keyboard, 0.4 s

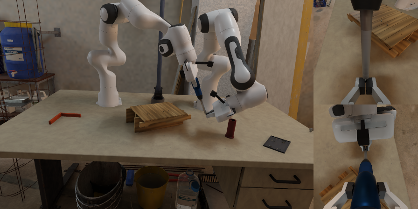R 199 224 967, 40 91 -7, -25 3 -97, 37. L 279 382 953, -85 51 15, 17 0 99, 1. Camera 515, 2 33 94, 100 -5 0

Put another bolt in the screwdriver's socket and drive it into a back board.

R> x10 L> f1 z15
